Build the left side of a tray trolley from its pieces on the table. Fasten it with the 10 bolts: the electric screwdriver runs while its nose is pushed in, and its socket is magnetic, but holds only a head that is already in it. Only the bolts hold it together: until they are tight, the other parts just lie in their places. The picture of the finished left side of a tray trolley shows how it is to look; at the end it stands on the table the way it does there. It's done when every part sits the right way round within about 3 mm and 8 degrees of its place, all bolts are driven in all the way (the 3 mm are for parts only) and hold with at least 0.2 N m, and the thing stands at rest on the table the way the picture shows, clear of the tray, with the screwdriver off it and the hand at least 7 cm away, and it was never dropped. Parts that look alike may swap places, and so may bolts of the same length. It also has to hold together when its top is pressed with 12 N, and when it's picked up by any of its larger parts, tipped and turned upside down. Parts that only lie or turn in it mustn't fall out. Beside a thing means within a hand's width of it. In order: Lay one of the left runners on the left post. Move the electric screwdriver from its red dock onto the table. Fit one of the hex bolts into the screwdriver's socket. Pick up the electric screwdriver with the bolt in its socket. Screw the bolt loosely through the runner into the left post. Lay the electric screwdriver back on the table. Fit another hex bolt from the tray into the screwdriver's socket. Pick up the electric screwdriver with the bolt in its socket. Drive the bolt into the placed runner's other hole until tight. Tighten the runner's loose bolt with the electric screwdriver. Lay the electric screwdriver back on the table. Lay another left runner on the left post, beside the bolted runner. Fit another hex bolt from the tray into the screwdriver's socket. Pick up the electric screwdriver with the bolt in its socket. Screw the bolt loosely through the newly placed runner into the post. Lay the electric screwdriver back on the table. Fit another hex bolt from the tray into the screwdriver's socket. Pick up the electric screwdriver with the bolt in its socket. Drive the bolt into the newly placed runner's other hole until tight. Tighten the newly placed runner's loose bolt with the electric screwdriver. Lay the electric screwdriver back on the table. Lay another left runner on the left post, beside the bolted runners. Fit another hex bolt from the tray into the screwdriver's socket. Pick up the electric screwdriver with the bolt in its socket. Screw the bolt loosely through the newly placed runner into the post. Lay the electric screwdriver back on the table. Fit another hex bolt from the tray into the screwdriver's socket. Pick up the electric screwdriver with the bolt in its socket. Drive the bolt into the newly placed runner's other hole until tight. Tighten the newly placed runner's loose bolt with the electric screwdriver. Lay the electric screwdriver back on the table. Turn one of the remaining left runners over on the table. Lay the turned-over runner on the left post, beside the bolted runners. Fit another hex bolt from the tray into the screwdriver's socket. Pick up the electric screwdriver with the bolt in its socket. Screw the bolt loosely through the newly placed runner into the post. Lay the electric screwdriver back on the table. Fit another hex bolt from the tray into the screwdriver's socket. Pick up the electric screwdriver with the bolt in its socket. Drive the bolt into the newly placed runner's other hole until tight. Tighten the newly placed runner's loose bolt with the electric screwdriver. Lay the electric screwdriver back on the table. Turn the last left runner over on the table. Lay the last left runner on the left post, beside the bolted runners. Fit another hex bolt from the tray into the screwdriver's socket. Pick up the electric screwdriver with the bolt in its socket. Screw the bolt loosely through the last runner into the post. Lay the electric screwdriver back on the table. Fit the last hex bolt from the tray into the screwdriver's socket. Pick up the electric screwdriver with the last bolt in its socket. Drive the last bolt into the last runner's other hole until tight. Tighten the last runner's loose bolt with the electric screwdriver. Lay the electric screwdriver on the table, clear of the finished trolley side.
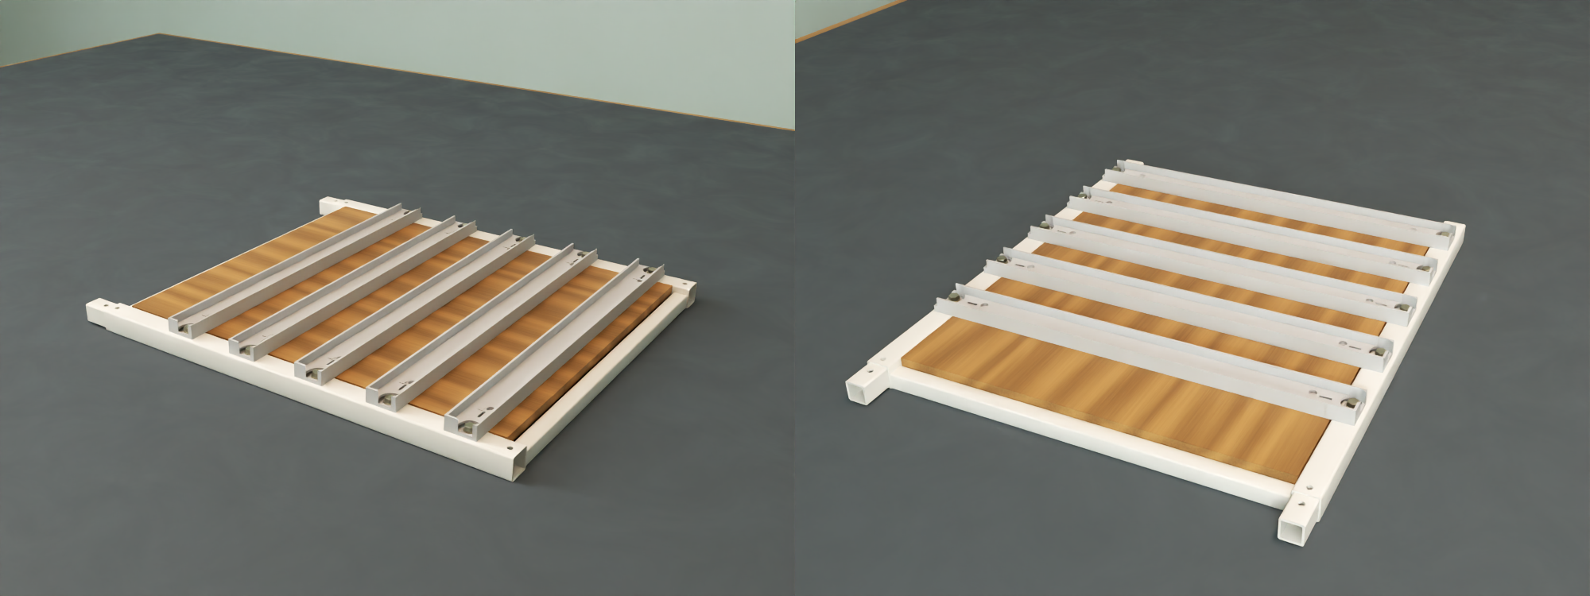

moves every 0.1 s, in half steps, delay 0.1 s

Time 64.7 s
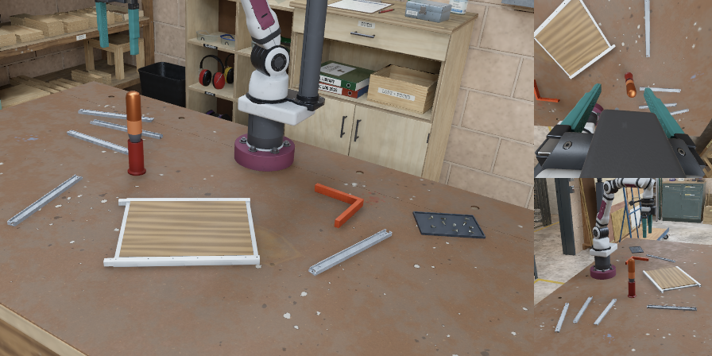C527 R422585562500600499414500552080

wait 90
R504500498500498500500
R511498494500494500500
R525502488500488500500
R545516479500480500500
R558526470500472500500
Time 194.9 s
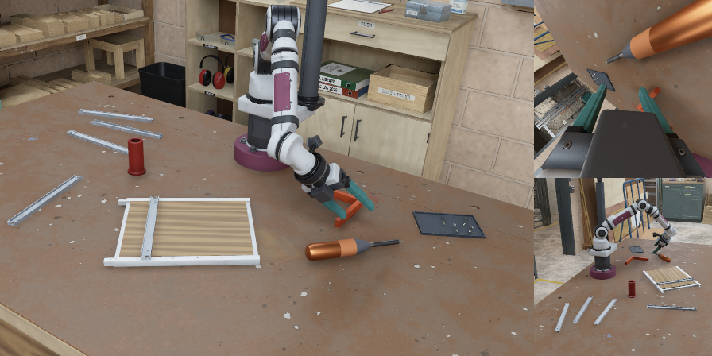C527 R558652513570566527431553549060

R489498462547540500500
R486498459547540500500
R483500460548540498500
R480504463550538500500
R479510470547534500500
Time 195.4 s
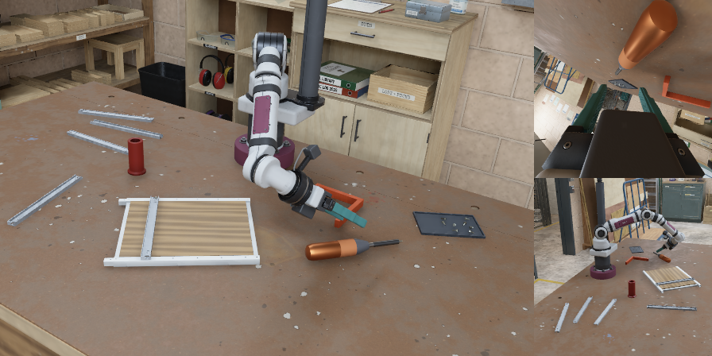C527 R553652503580554527457520588060

R481522479540528499500
R485526489528520499500
R493524496514510499500
R499516499504504498500
R501508499500502500500
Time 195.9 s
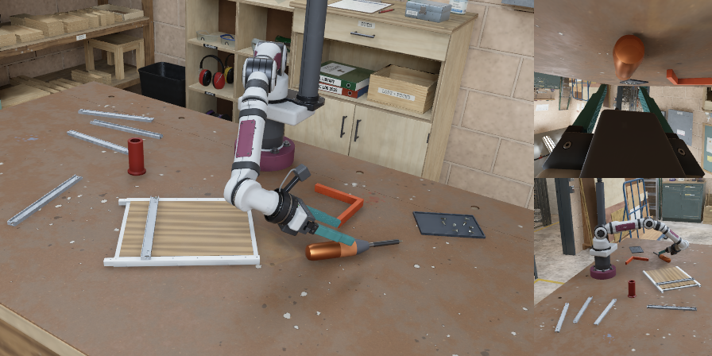C527 R550657500584547526470500596060

hold
R500500500
hold
hold
hold
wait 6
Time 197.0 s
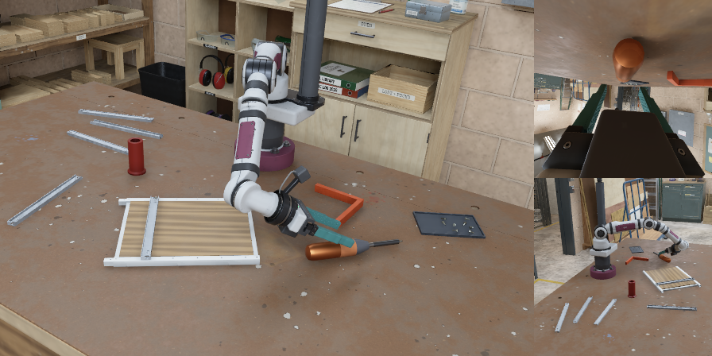C527 R550658500584547526471500596060

R500506500
R501518501500500500490
R501528501
R500536500
R500536500
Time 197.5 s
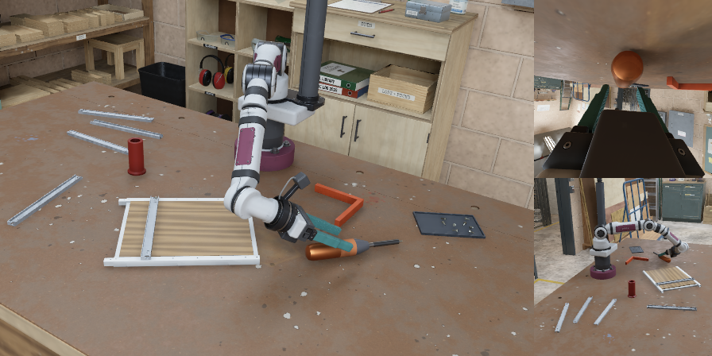C527 R550663500584547526471500596050

R500528500
R500520500
R500512500
hold
R500502500
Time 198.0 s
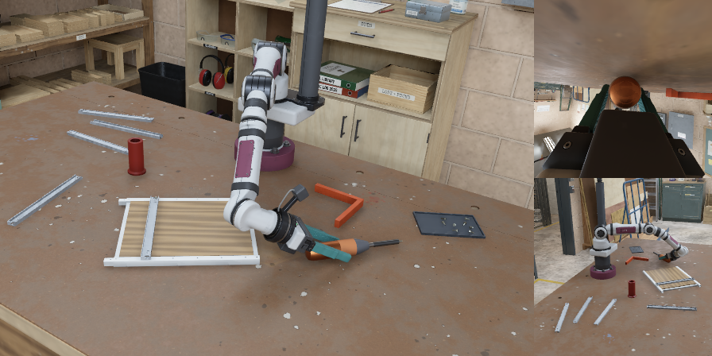C527 R550668500584547526471500596050

hold
R500500500500500500460
R500500500500500500460
R500500500500500500460
R500500500500500500461
hold
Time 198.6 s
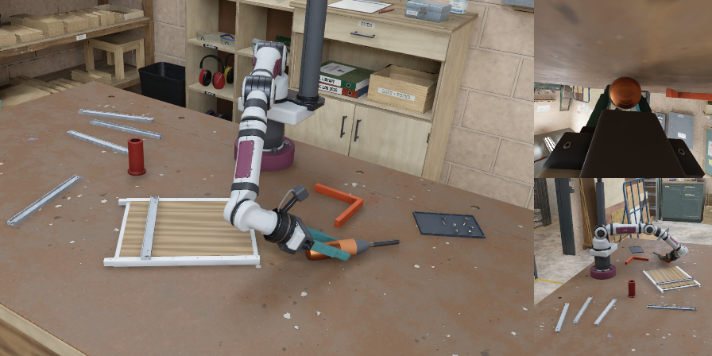C527 R550668500584547526471500596037

hold
hold
hold
hold
hold
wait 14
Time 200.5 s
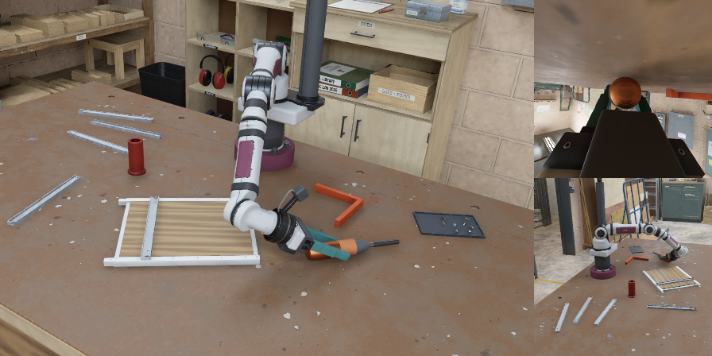C527 R550668500584547526471500596037

R500498500
R500490500
R500478500
R496458496493498499500
R487442488484498499500
